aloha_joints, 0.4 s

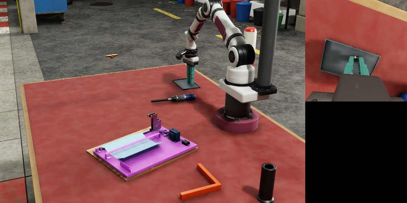R joints 93 56 77 -15 55 61, -25 -491 779, -1 0 -100, -21 98 0, 12. Camera 795 1218 1456, -31 -87 -38, -94 34 -2
[1.615, 0.979, 1.351, -0.263, 0.952, 1.071, 0.15]

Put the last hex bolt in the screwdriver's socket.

[1.587, 0.973, 1.366, -0.252, 0.938, 0.865, 0.11]
